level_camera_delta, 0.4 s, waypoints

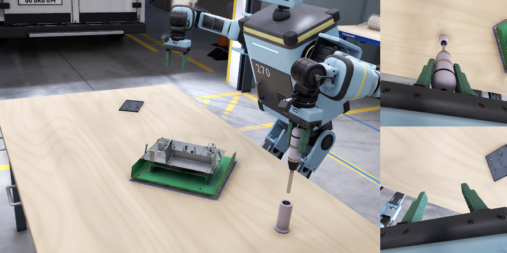R -31 515 1912, 0 100 0, -90 0 44, 69. L 328 502 1098, 1 100 0, -46 0 89, 36. Base. Camera 1546, 2 39 92, 100 -6 0

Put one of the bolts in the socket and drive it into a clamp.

R501500500500500500500 L500496500500502500464 B500500500
